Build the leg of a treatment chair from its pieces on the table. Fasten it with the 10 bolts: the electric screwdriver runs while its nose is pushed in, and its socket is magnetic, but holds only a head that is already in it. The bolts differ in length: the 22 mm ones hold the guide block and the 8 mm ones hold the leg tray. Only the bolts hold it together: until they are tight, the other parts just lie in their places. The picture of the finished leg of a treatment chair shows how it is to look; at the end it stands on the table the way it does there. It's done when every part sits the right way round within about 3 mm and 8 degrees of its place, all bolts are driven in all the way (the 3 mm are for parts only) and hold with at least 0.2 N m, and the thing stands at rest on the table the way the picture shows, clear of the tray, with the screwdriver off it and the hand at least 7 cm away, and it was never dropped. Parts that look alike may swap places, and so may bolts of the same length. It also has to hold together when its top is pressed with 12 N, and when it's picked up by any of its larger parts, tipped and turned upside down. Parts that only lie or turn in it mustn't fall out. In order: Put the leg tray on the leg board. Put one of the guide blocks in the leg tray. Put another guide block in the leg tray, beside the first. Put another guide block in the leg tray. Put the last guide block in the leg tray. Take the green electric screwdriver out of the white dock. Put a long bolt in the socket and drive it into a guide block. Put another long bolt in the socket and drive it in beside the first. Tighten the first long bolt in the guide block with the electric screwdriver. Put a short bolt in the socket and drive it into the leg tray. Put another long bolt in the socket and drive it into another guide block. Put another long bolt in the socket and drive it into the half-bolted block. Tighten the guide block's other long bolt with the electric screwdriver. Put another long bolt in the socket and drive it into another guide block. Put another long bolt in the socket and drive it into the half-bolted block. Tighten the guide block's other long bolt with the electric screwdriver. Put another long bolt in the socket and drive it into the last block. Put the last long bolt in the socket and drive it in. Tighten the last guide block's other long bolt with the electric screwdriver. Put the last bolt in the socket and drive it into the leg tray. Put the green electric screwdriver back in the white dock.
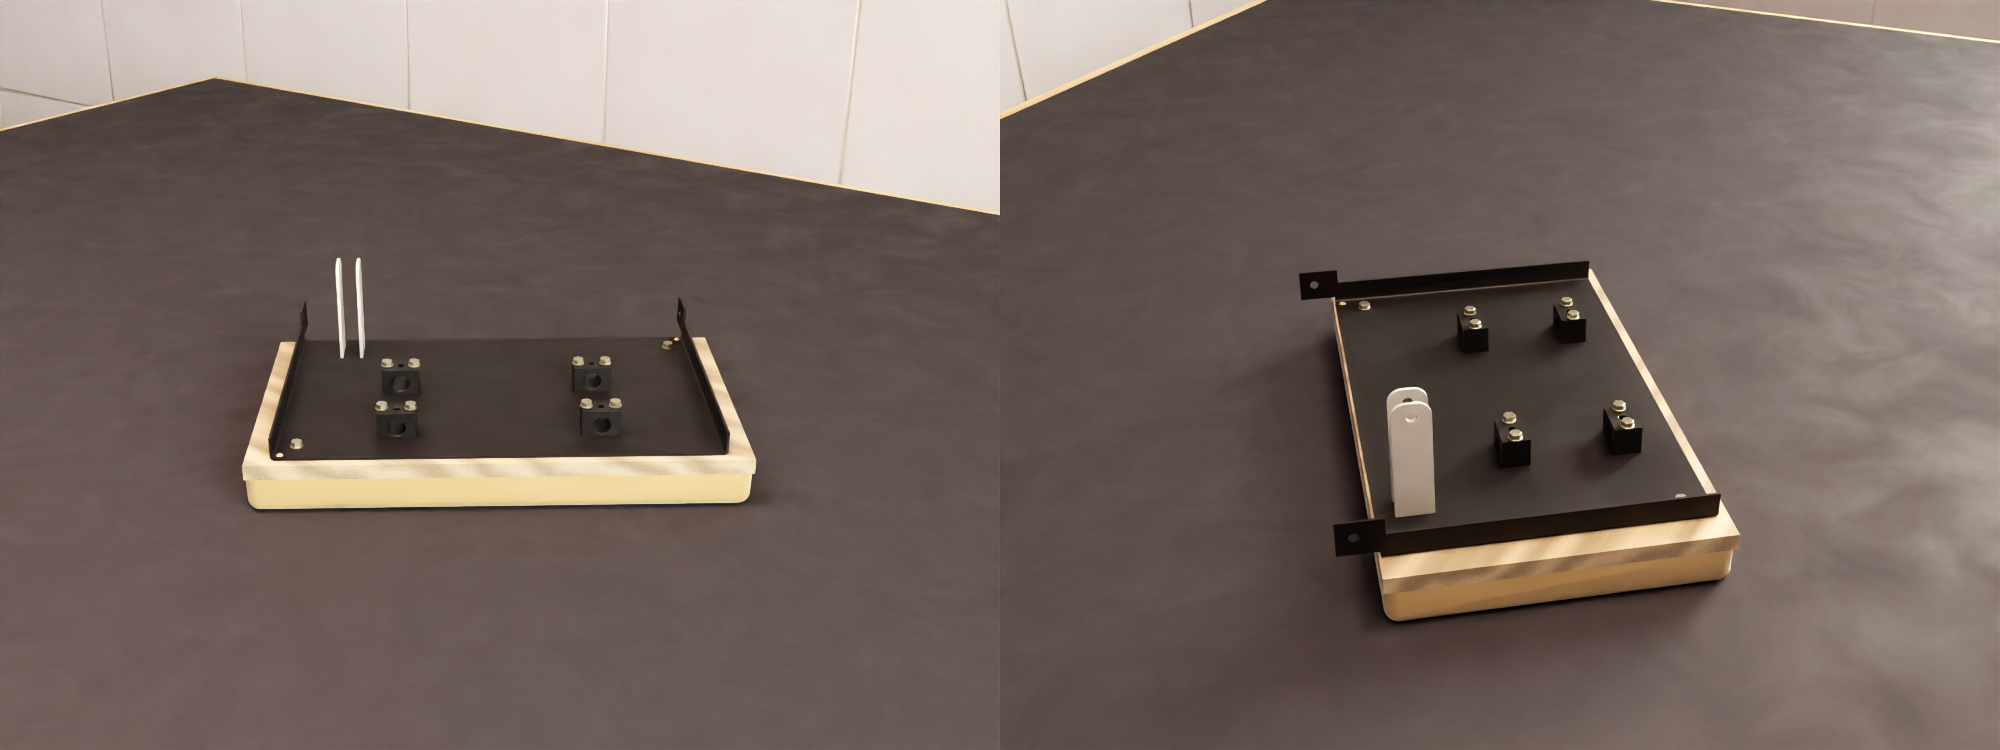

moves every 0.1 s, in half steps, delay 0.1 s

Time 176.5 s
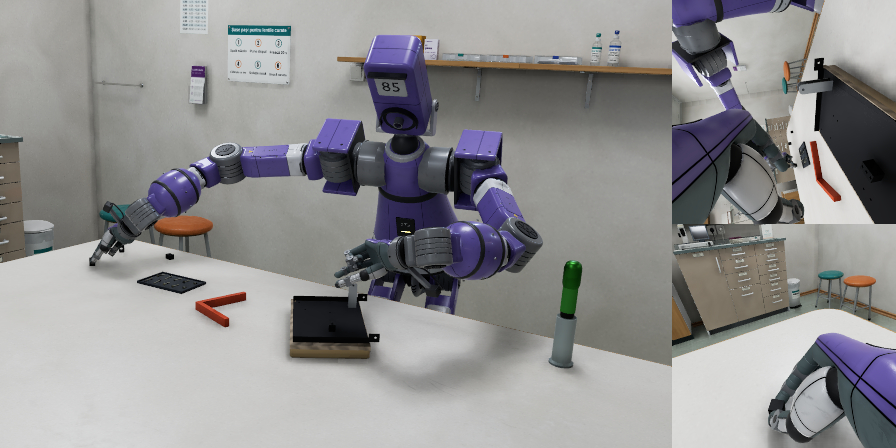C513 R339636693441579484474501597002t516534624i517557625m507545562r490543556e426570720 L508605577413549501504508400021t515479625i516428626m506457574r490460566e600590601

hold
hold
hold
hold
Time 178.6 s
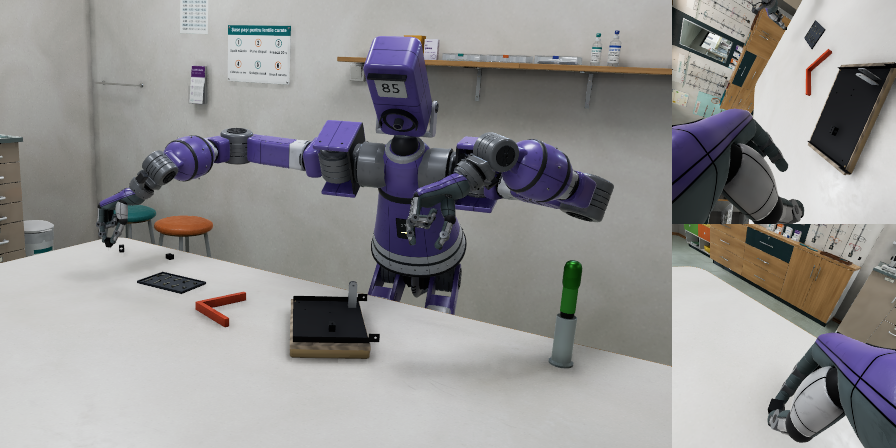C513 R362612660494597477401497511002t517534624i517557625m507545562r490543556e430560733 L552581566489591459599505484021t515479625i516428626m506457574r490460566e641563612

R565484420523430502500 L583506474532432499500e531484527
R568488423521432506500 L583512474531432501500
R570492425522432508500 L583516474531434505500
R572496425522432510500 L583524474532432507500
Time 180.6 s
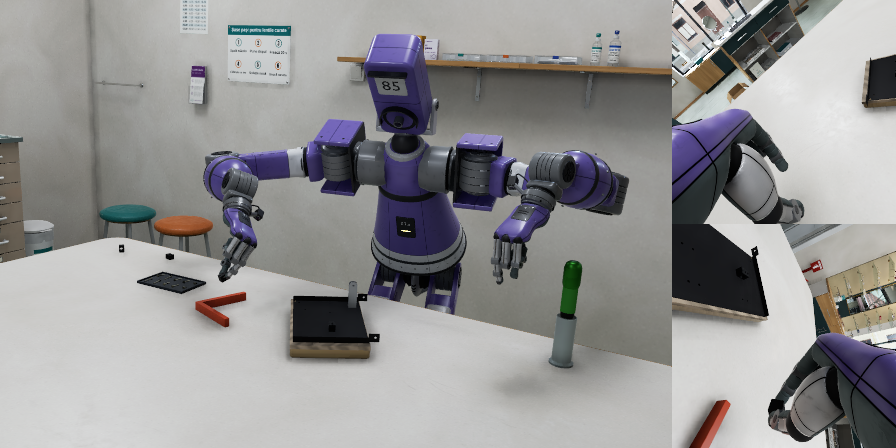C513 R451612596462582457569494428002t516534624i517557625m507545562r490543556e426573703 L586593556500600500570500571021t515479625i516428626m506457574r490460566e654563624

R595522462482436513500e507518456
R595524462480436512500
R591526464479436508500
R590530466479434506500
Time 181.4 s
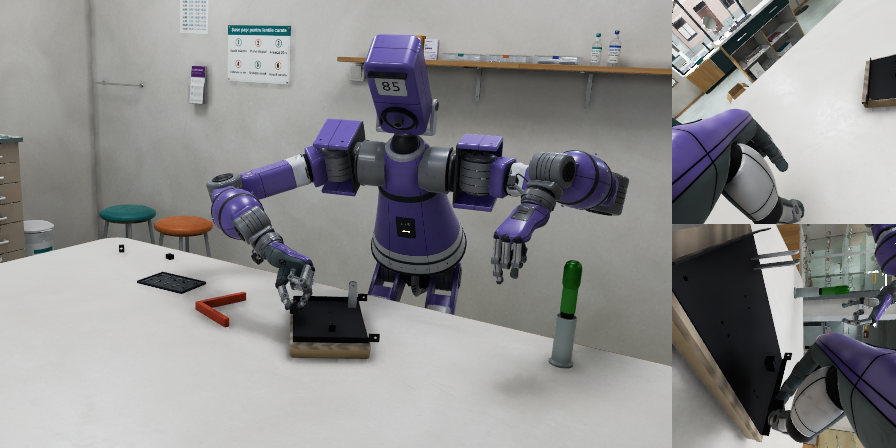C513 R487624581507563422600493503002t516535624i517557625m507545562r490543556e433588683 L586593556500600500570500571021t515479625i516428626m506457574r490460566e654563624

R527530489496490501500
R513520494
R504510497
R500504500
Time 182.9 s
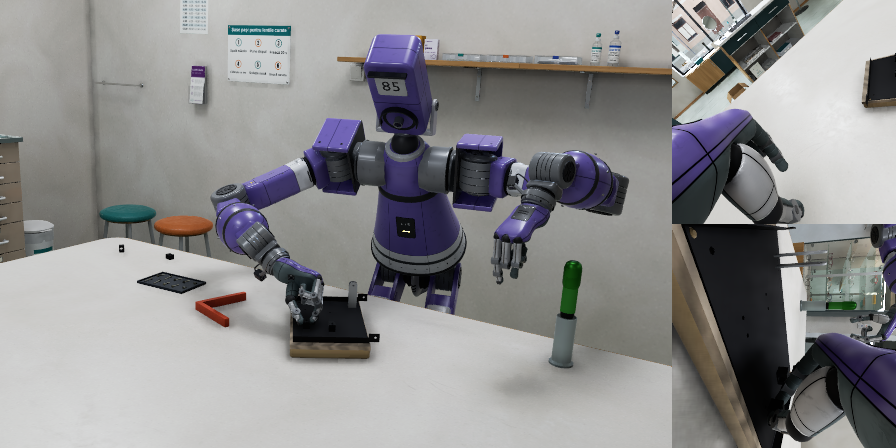C513 R490629579510561422600494507002t517535624i517557625m507545562r490543556e435592681 L586593556500600500570500571021t515479625i516428626m506457574r490460566e654563624

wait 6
Rt501516495
hold
hold
hold
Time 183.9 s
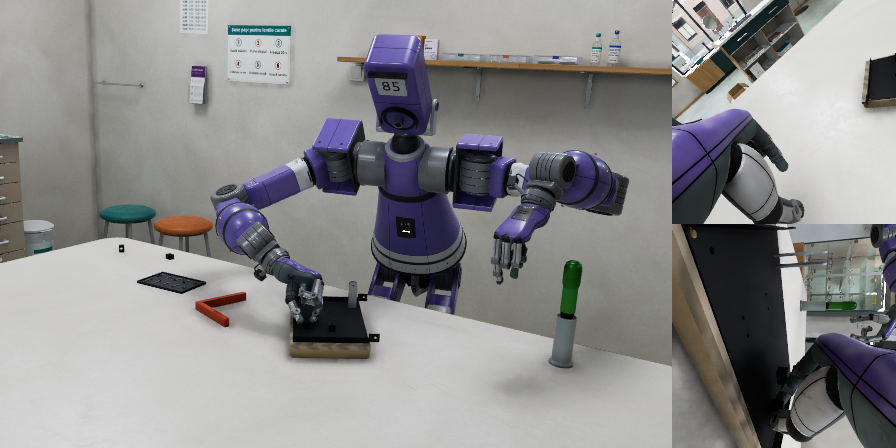C513 R490629579510561422600494507002t516534624i517557625m507545562r490543556e435592681 L586593556500600500570500571021t515479625i516428626m506457574r490460566e654563624

Rt502516494
hold
hold
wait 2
R498504498
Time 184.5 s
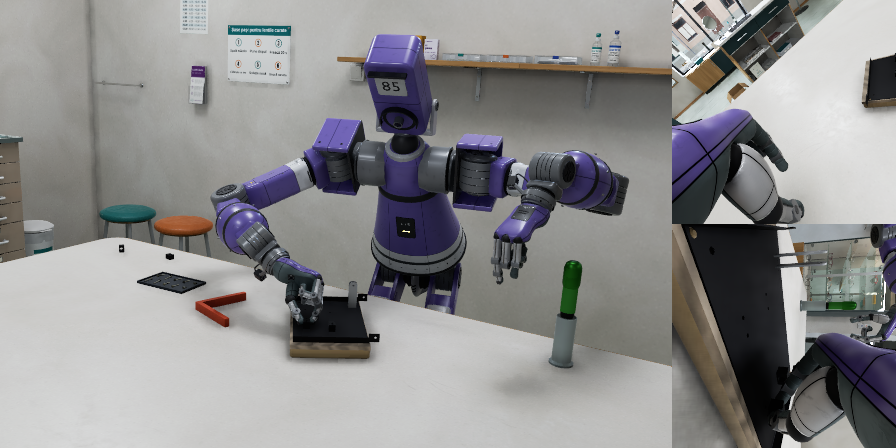C513 R490629579510561422600494507002t516535624i517557625m507545562r490543556e435592681 L586593556500600500570500571021t515479625i516428626m506457574r490460566e654563624

R498506498
R498506498
R498504498e497496496
Le502496502
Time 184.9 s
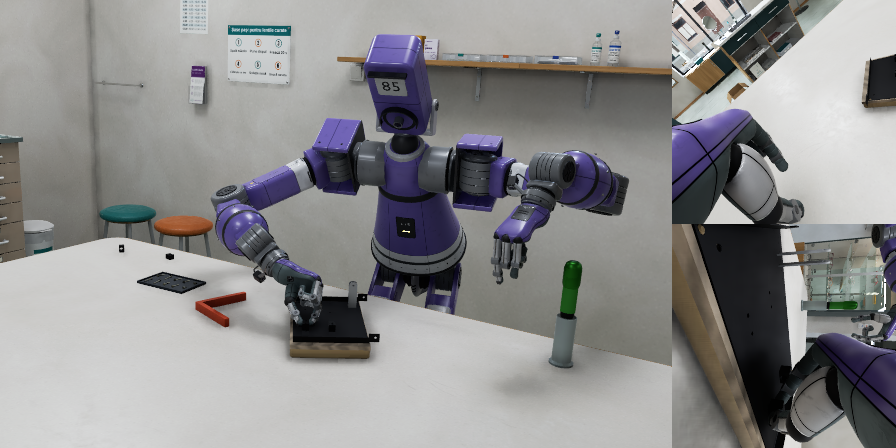C513 R490630579510562422600493507002t516535624i517557625m507545562r490543556e435592680 L586593556500600500570500571021t515479625i516428626m506457574r490460566e654563624

hold
hold
hold
hold
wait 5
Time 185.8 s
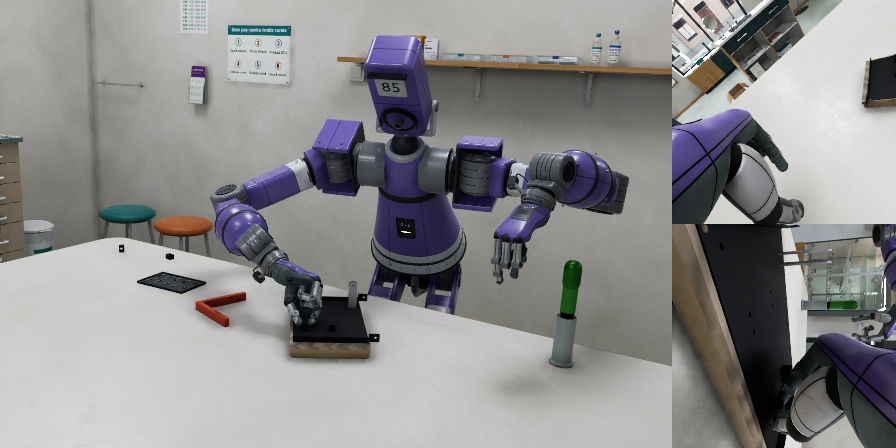C513 R490630579510561422600494507002t516535624i517557625m507545562r490543556e435592680 L586593556500600500570500571021t515479625i516428626m506457574r490460566e654563624

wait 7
Rt503516495
hold
hold
hold
Rt502516494
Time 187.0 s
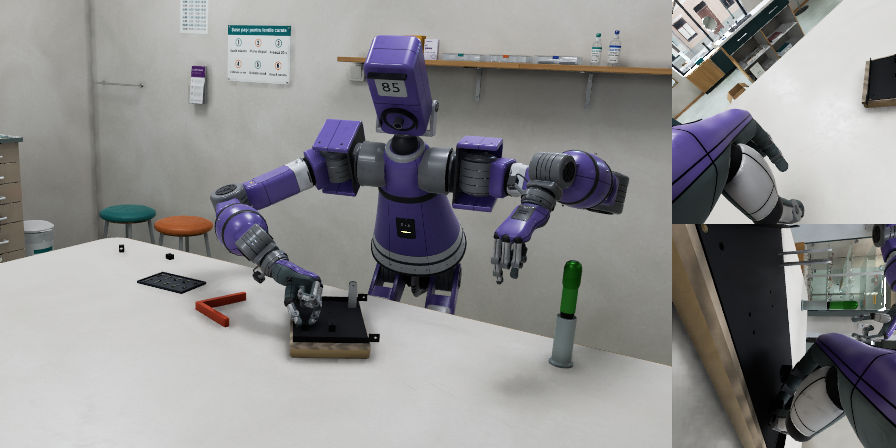C513 R490630579510561422600494507002t517534624i517557625m507545562r490543556e435592680 L586593556500600500570500571021t515479625i516428626m506457574r490460566e654563624

hold
hold
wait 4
Rt501510497i501490497
Rt500502500i500498500
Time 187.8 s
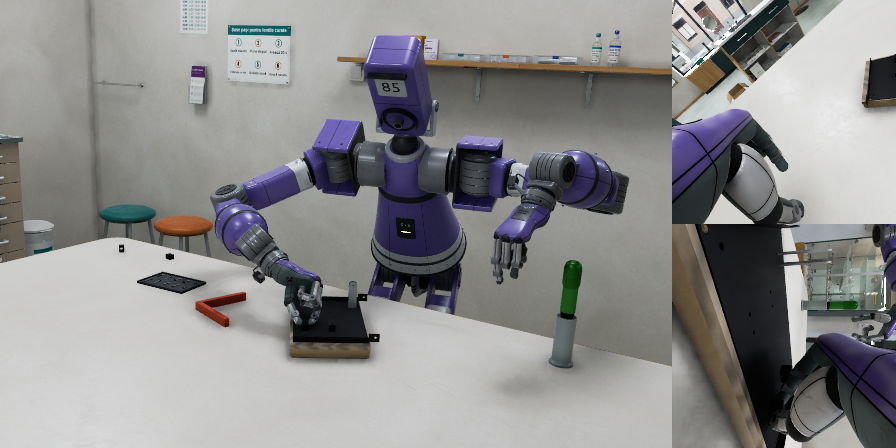C513 R490630579510561422600494507002t517535624i517558625m507545562r490543556e435592680 L586593556500600500570500571021t515479625i516428626m506457574r490460566e654563624

Rt500499500i500501500
Rt500499500
Rt500498499i500501499
Rt500498500i500502500
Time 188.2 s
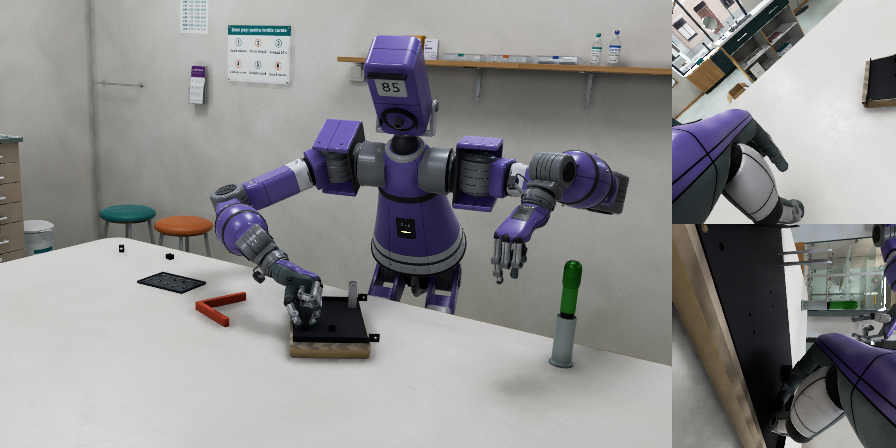C513 R490630579510562422600494507005t516532624i517560625m507545562r490543556e435592680 L586593556500600500570500571021t515479625i516428626m506457574r490460566e654563624

Rt500493500i499508500m500499503r500499503
Rm500499504r500497506
Rt499496500i499505500m500499508r500497507
Rm500499507r500499506
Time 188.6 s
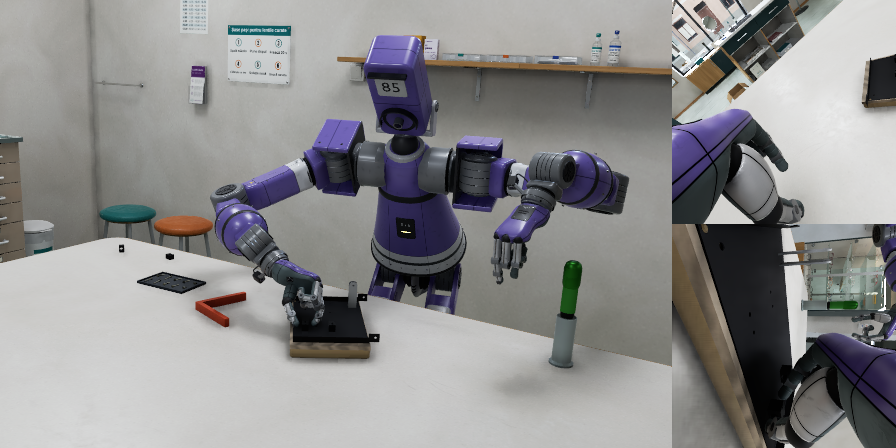C513 R490630579510562422600494507014t516526624i516567625m507544566r490541560e435592680 L586593556500600500570500571021t515479625i516428626m506457574r490460566e654563624

R502498500m500500503r500500504
R502494502m500500502
R500484502m500500502
R499470504r500500501
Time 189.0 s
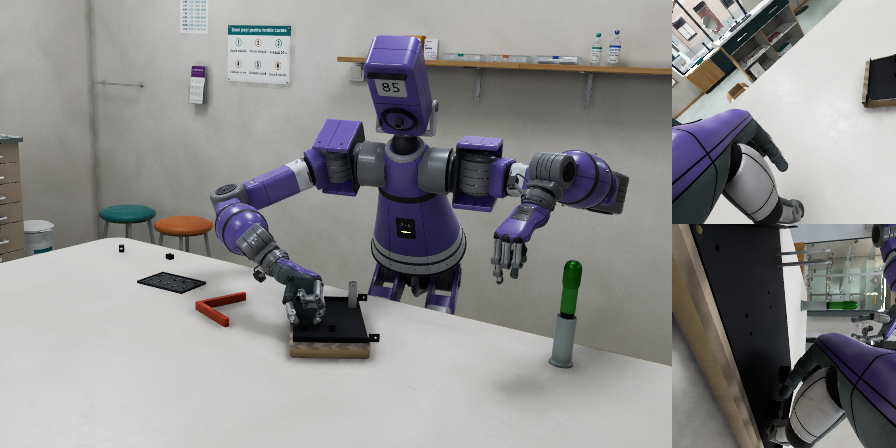C513 R490629579510562422600493507015t515526624i516567626m507543572r490541565e435591680 L586593556500600500570500571021t515479625i516428626m506457574r490460566e654563624

R499452504m499500502
R499438504
R498428502
R500424502e489462498
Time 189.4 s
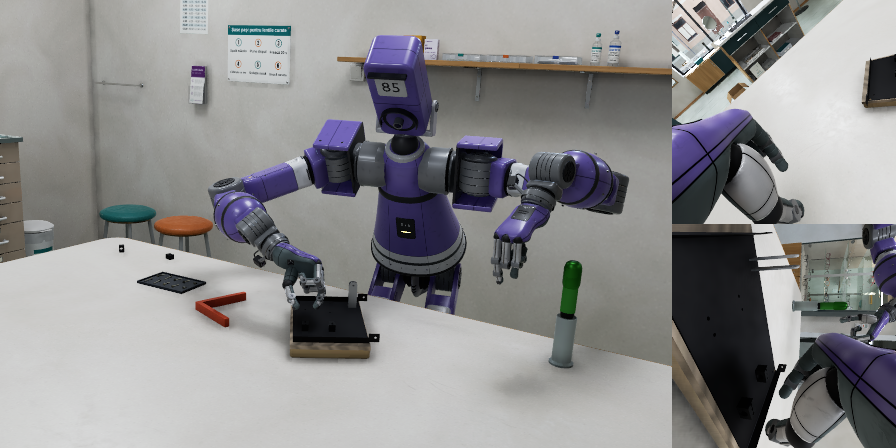C513 R490617580510561422600494507014t515526624i516568626m506543574r490541566e433586681 L586593556500600500570500571021t515479625i516428626m506457574r490460566e654563624

R500430500
R498450500
R500470500
R500486500
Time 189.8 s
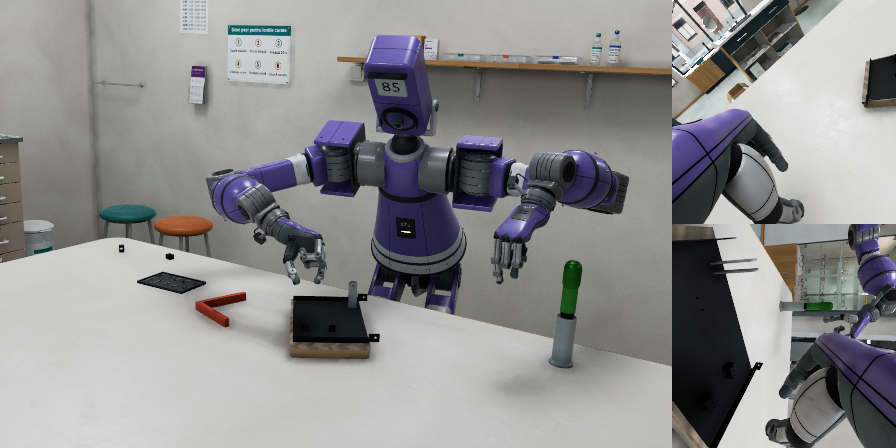C513 R490606580510562422600494507014t515526624i516568626m506543574r490541566e431581680 L586593556500600500570500571021t515479625i516428626m506457574r490460566e654563624

hold
hold
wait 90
B499498501
B496494502
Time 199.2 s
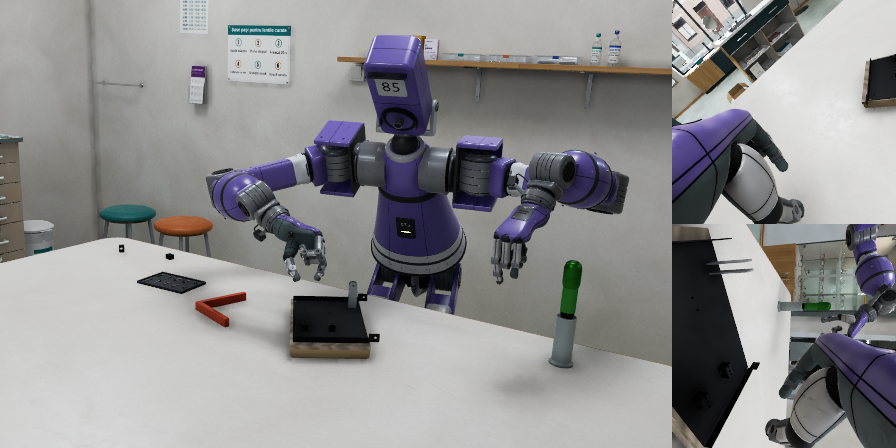C513 R490605580510561422600493507014t515526624i516568626m506543574r490541566e431581680 L586593556500600500570500571021t515479625i516428626m506457574r490460566e654563624

B494490503
B491486503
B489483504
B487479505
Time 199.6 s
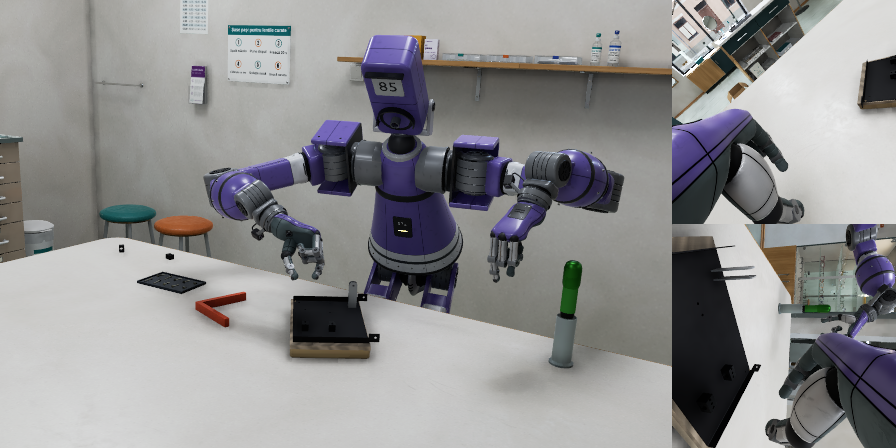C513 R488605583510562422599494508014t515526624i516568626m506543574r490541566e428581684 L584593561500600500570500572021t515479625i516428626m506457574r490460566e651563630

B486476506
B484473507
B482470508
B480467509
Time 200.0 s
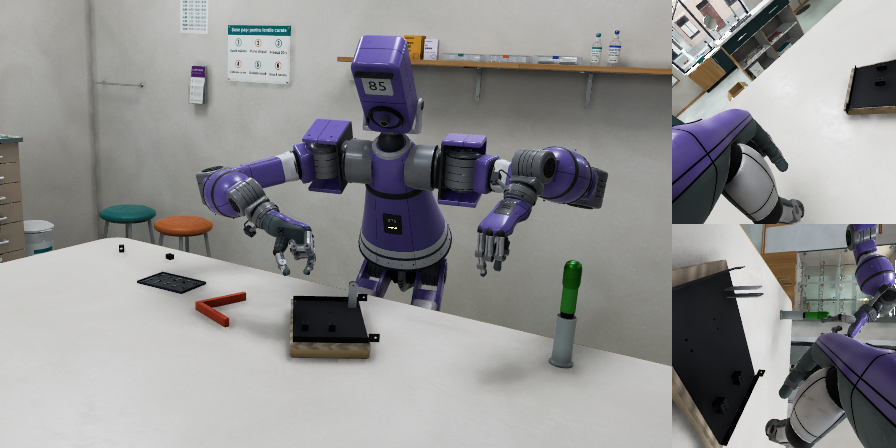C513 R482605591512562422599493510014t515526624i516568626m506543574r490541566e420581691 L579593570500600500568500573021t515479625i516428626m506457574r490460566e645563642

B479464509
B478463510
L500500500 B477462510
B476460511
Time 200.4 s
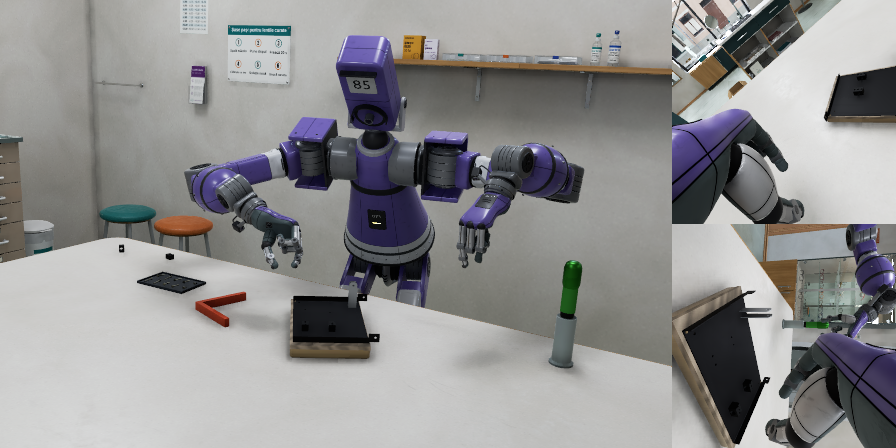C513 R475605602514562422599493513014t515526624i516568626m506543574r490541566e410581701 L572593584500600500566500575021t515479625i516428626m506457574r490460566e636563658

B475459511
B475459511
B475459510
B476459510
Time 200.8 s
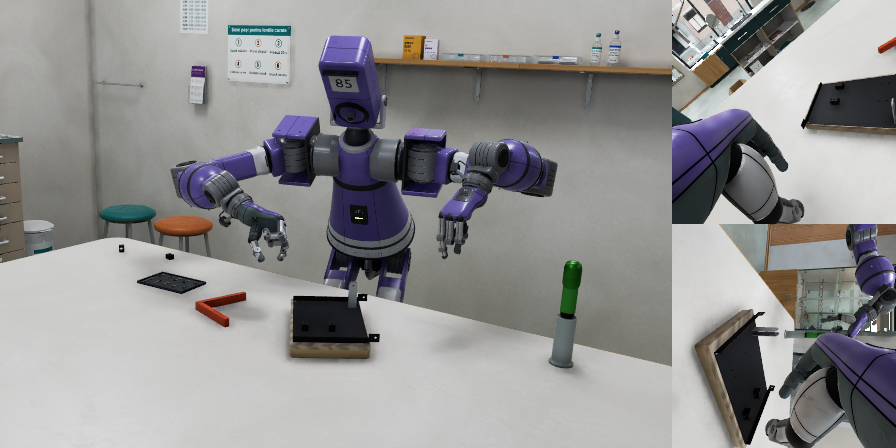C513 R466605615516562423599494516014t515526624i516568626m506543574r490541566e397581712 L564593600500600500564500577021t515479625i516428626m506457574r490460566e624563676

B476460511
B476459511
B477461510
B478463509
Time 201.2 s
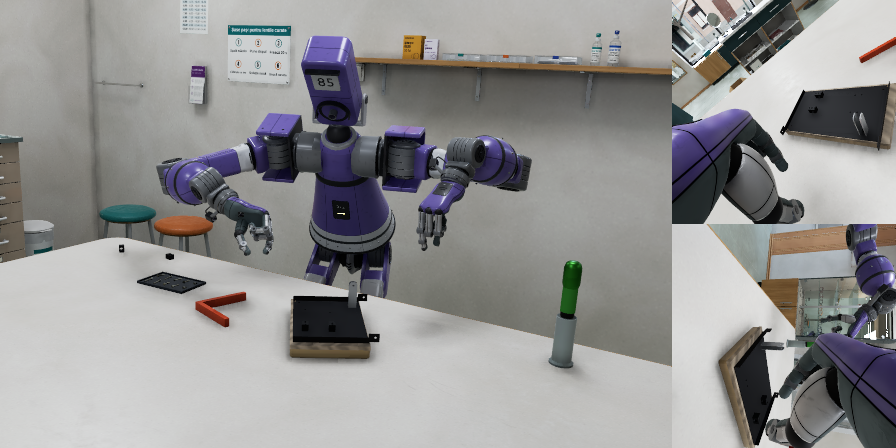C513 R456605627519561423598493519014t515526624i516568626m506543574r490541566e385581722 L554593615500600500562500579021t515479625i516428626m506457574r490460566e613563692

B479465509
B480468509
B481469508
B483472507
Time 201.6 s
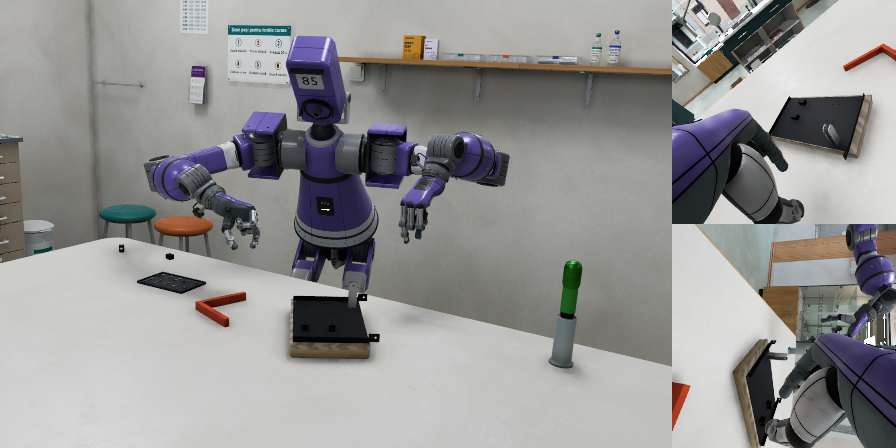C513 R448605637521561424597493521014t515526624i516568626m506543574r490541566e375581730 L546593628500600500559500580021t515479625i516428626m506457574r490460566e603563706

B485475506
B487479506
B489483505
B492486504
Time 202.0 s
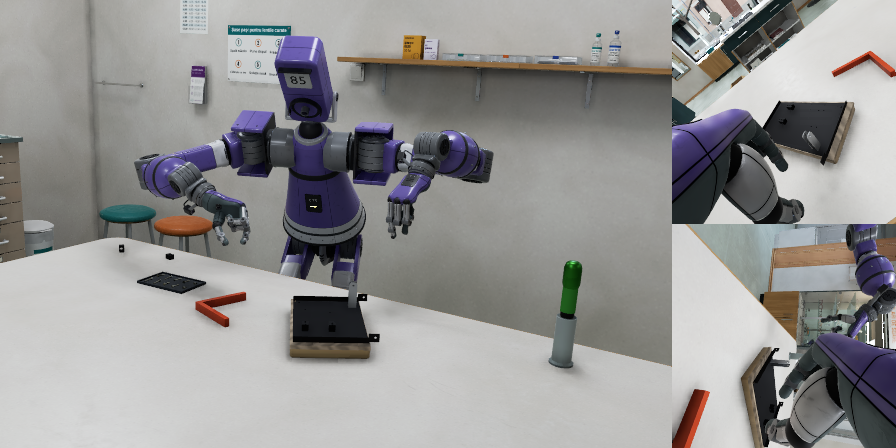C513 R441605645522561424597493523014t515526624i516568626m506543574r490541566e368581735 L540593637501600500558500581021t515479625i516428626m506457574r490460566e597563715

B494489503
B496493502
hold
hold
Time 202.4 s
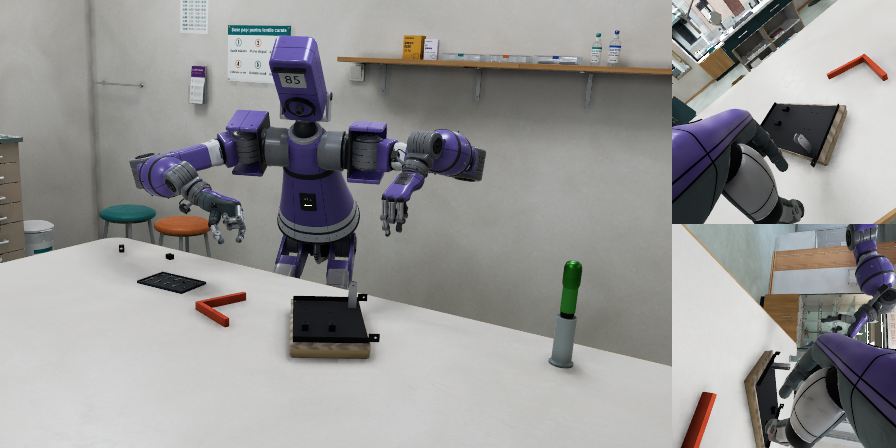C513 R439605647523561424597493524014t515526624i516568626m506543574r490541566e365581737 L538593640501600500557500582021t515479625i516428626m506457574r490460566e594563718

hold
hold
hold
hold
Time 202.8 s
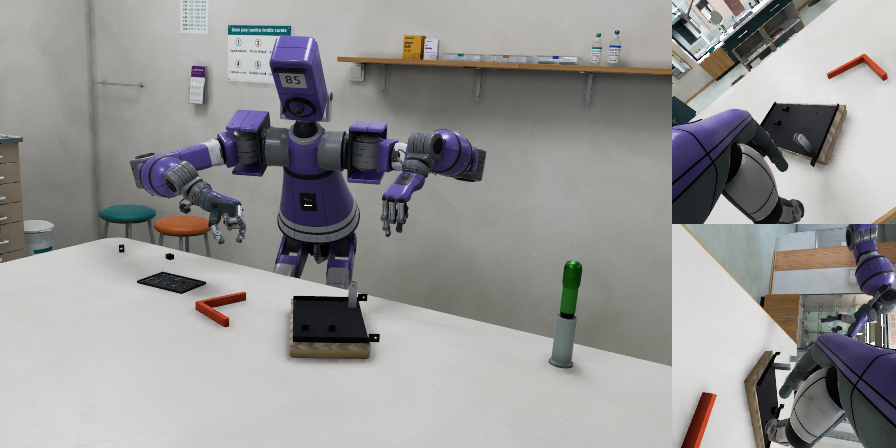C513 R439605647523561424597493524014t515526624i516568626m506543574r490541566e365581736 L538593640500600500557500582021t515479625i516428626m506457574r490460566e594563718

hold
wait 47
R498498502500502500500t500495500i500505500
R491492506500504498500
R476486514500510498500
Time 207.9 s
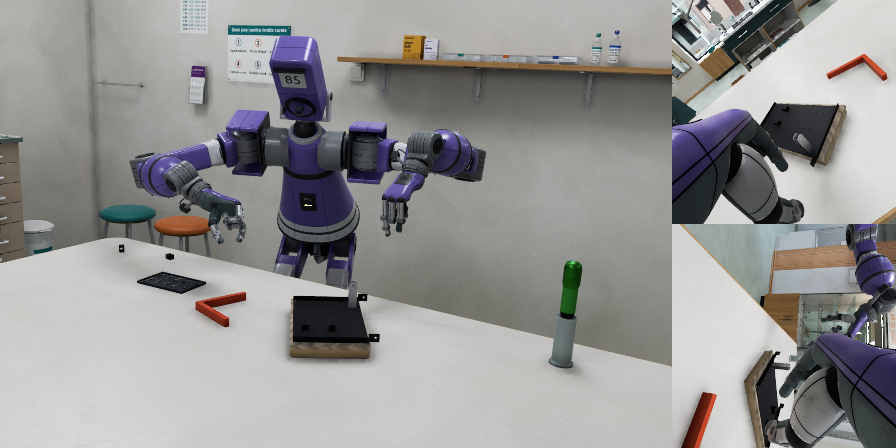C513 R439605648522561424597493523020t515522624i516571626m506543574r490541566e365580737 L538593640500600500557500582021t515479625i516428626m506457574r490460566e594563718

R454482526499522496500t500498500i499502500
R436482539497530494500
R419488550497534492500
R410494554497534492500
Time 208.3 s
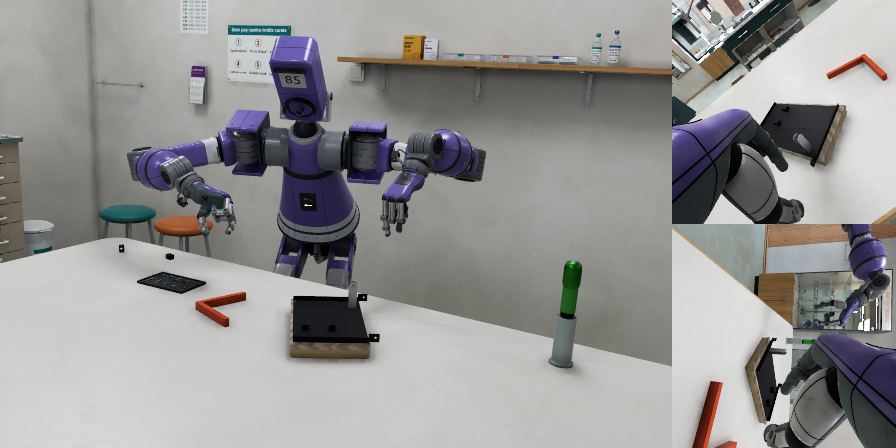C513 R426601655509560420599490504022t515520624i515573626m506543574r490541566e358576752 L538593640500600500557500582021t515479625i516428626m506457574r490460566e594563718

R406500553497536492500
R403504551497534494500
R405508551497532494500
R402510553495532495500
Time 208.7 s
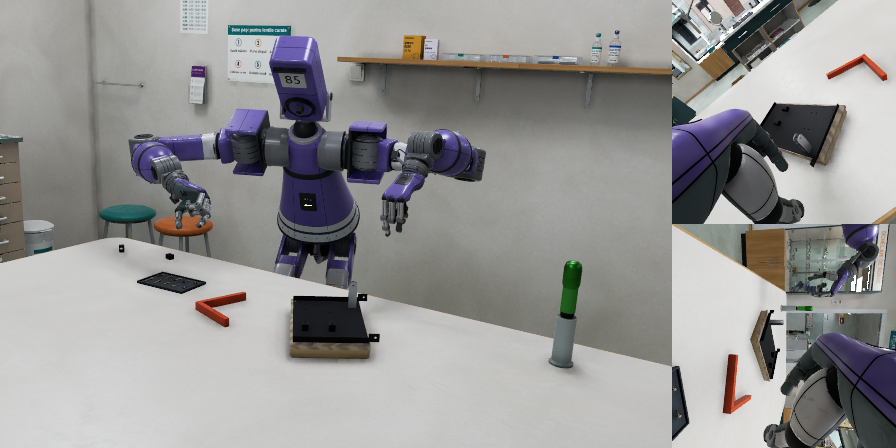C513 R406602666492558419597485480023t515520624i515573626m506543574r490541566e354568774 L538593640500600500557500582021t515479625i516428626m506457574r490460566e594563718

R406512553495532495500
R406514553495532497500
R411514550495530497500e514468573
R411516550495530497500e517492574 Le500500500
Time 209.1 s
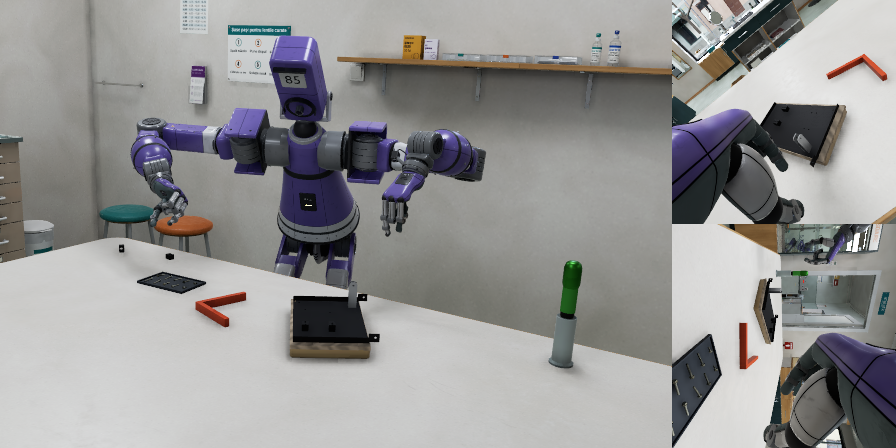C513 R387604677476555420590481460023t515520624i515573626m506543574r490541566e355558791 L538593640500600500557500582021t515479625i516428626m506457574r490460566e594563718

R409518550495530497500e522520579
R407518550493530497500e523536577 Le500490502
R407528552495530497500e527552577
R403526551493532497500e532558572 Le500490502
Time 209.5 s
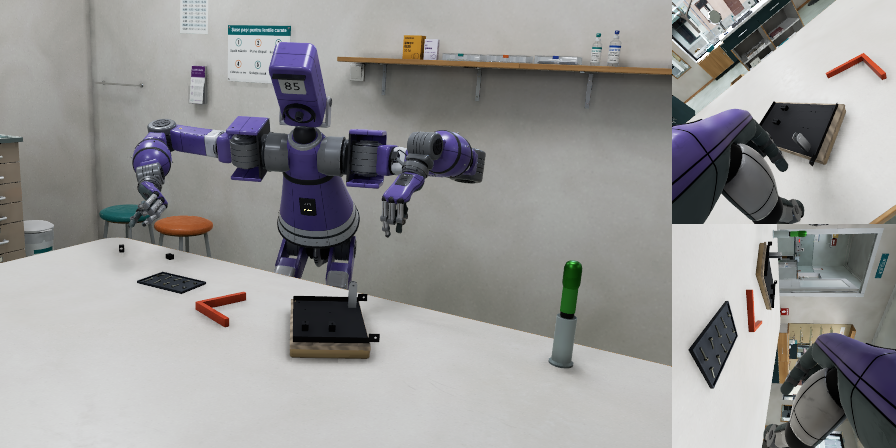C513 R368608687460553425579477442023t515520624i515573626m506543574r490541566e361564807 L538593640500600499557500582021t515479625i516428626m506457574r490460566e594563718

R405538551495530497500e537568563
R409538548493530497500 Le500494502
R411548548494530499500e542574542
R422548542494526499500e544568529 Le500492502
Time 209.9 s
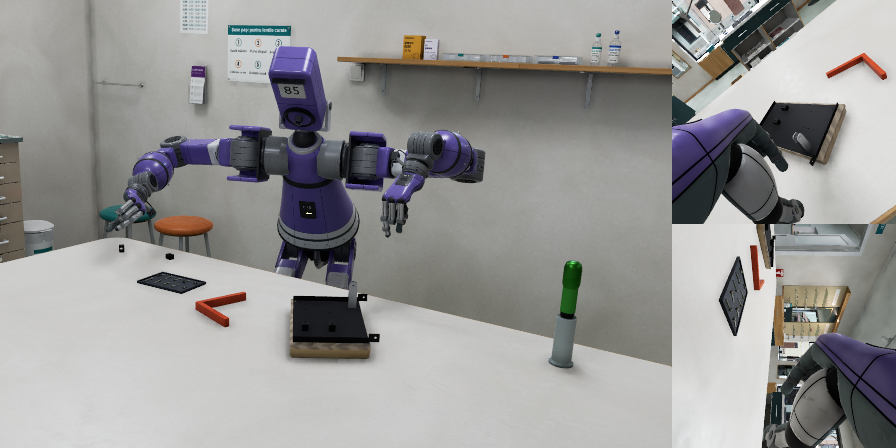C513 R348616698446550433564473428023t515520624i515573626m506543574r490541566e369580818 L538593640500600500557500582021t515479625i516428626m506457574r490460566e595562718

R437556535496520501500
R457554524498512500500
R476540514500506500500
R489522506
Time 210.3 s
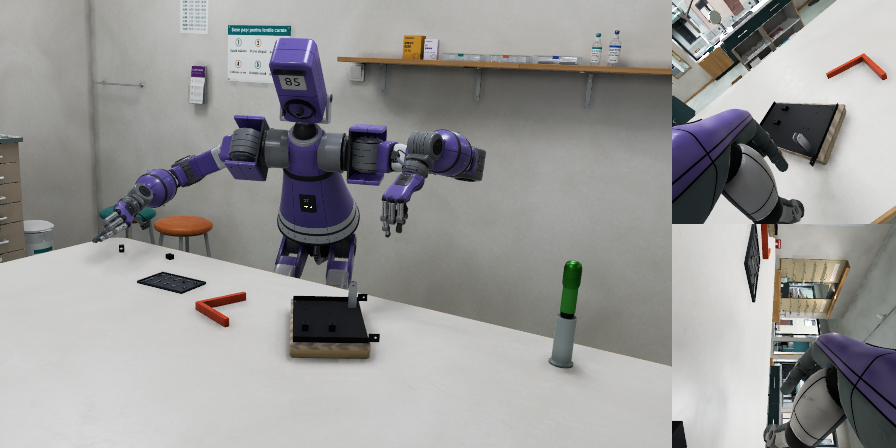C513 R338626703439549438556471422023t515520624i515573626m506543574r490541566e377596820 L538593640501600500557500582021t515479625i516428626m506457574r490460566e594563718

hold
hold
hold
hold
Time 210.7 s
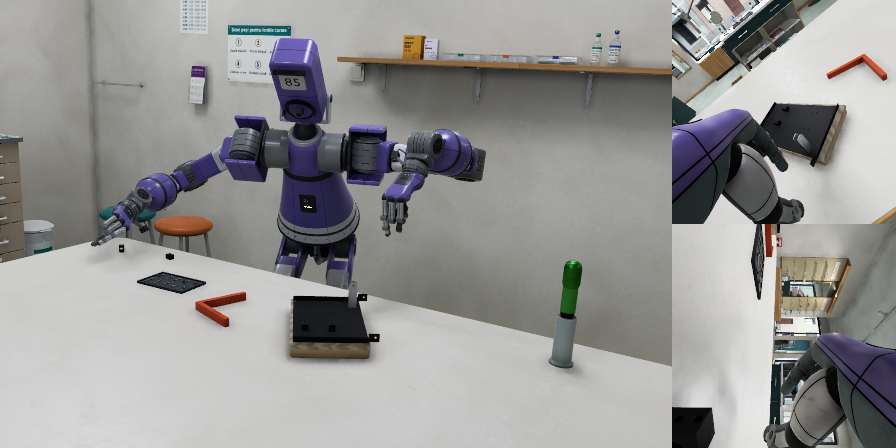C513 R338627704439549438556472422023t515520624i515573626m506543574r490541566e378597820 L538593640500600500557500582021t515479625i516428626m506457574r490460566e594563718

R500500500
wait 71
B500500498
B498500491
B495499480
B491499468
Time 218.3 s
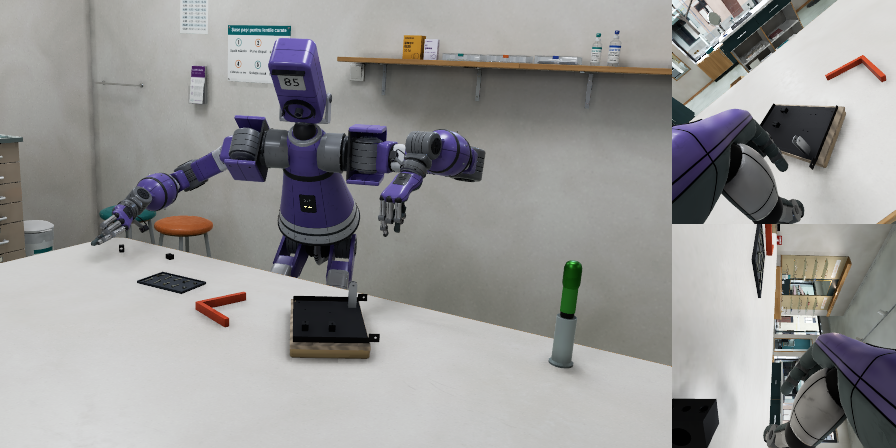C513 R336627708438549439554472421023t515520624i515573626m506543574r490541566e379597823 L535593639500600500559500580021t515479625i516428626m506457574r490460566e593563716

B489499457
B486499448
B484499439
B482499431
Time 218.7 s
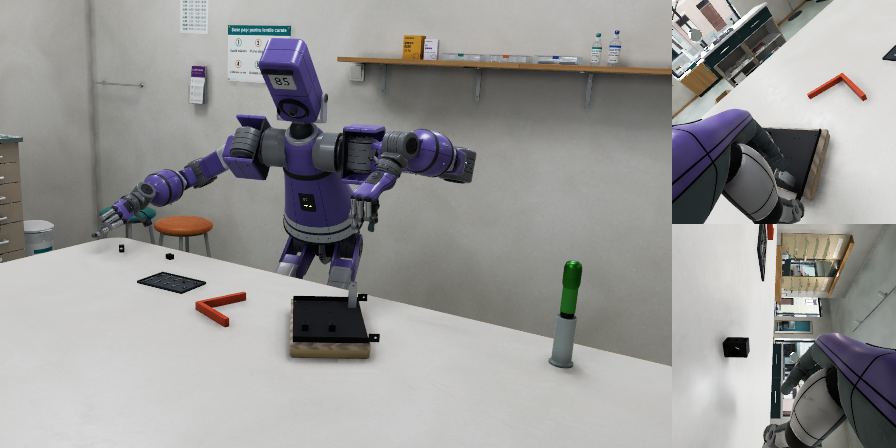C513 R327627735430550449543472414023t515520624i515573626m506543574r490541566e385597843 L514593639500600500570500571021t515479625i516428626m506457574r490460566e582563707

B481499424
B480499420
B479499417
B479499418
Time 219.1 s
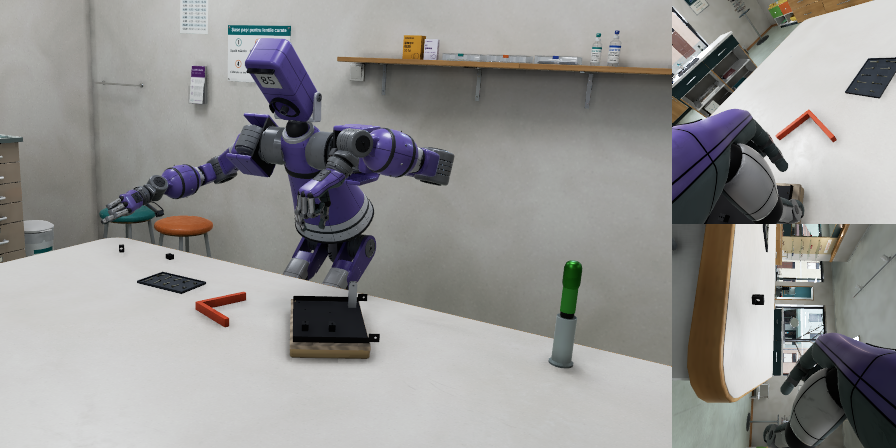C513 R321627778420549465523471407023t515520624i515573626m506543574r490541566e402597871 L482593644500600500584500554021t515479625i516428626m506457574r490460566e563563695

B478499416
B479498417
B480498421
B482499426
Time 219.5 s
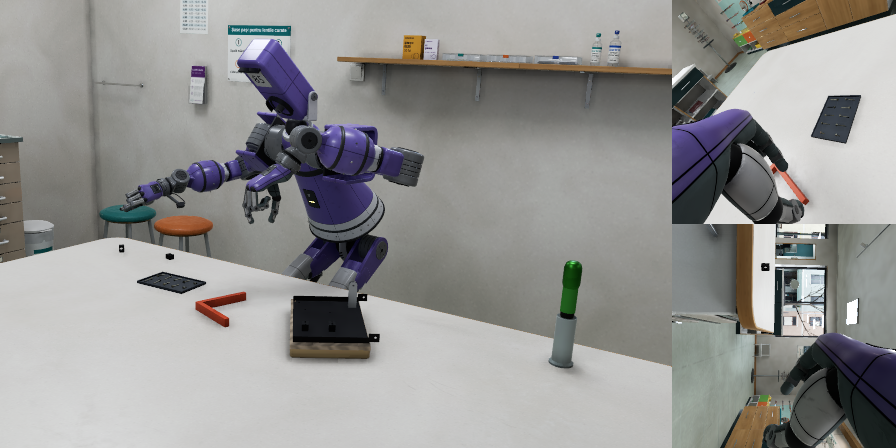C513 R325627825414549485500471404023t515520624i515573626m506543574r490541566e425597897 L449593657500600500595500533021t515479625i516428626m506457574r490460566e541563687

B483499436
B485499443
B488499452
B491499461
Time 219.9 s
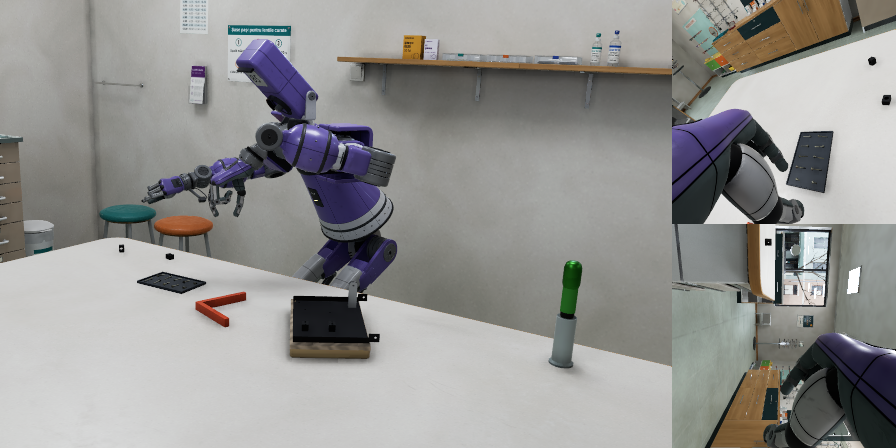C513 R334627857413549499484471405023t515520624i515573626m506543574r490541566e445597911 L429593670500600499599500517021t515479625i516428626m506457574r490460566e524563685

B493499472
B496500484
hold
hold
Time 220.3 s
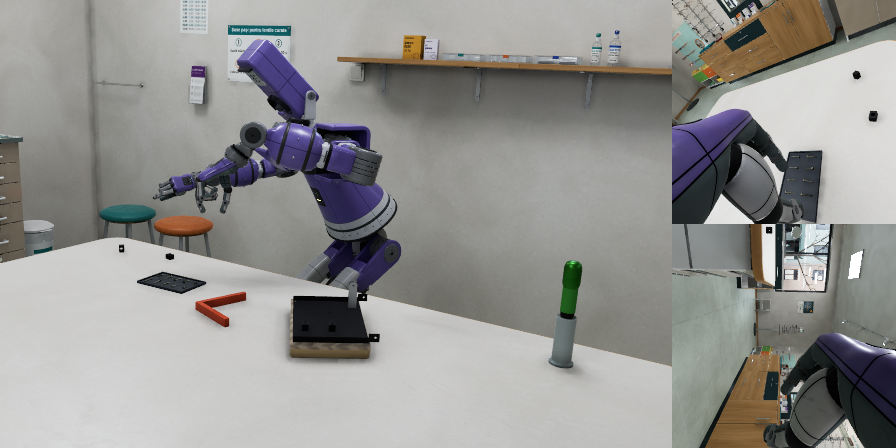C513 R338627867413549504479471406023t515520624i515573626m506543574r490541566e452597914 L423593675500600499599500511021t515479625i516428626m506457574r490460566e519563684

hold
hold
hold
hold
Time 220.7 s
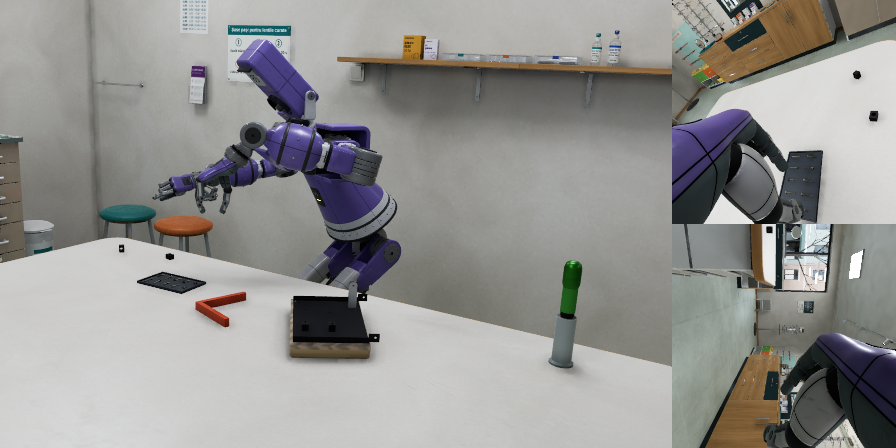C513 R338627867413549504479472406023t515520624i515573626m506543574r490541566e452597914 L423593675500600499599500511021t515479625i516428626m506457574r490460566e519563684

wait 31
L498500500t500497500i499502500
L491498506502494502500t500495499i500505499
L480496512506484501500t501490498i501510498m500500497r500500497
L462498525513468502500t500499500i500501500m500500501r500499500
L441500536517452505500r500500501
